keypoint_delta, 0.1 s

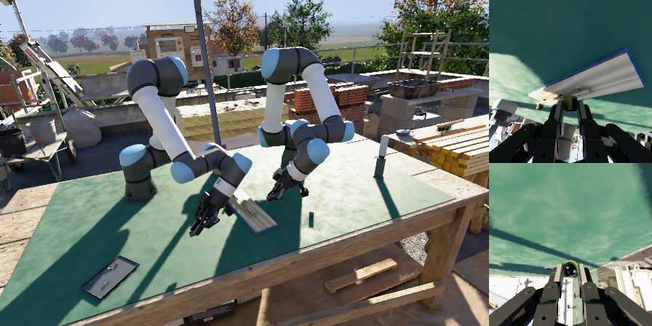R -194 603 770, -60 71 -38, 54 1 -84, 19. L 80 579 918, -53 79 30, -27 18 -95, 19. Camera 676, -2 43 90, 100 5 0

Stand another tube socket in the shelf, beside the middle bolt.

R500500500510500484490499516 L470512501484481514477492476
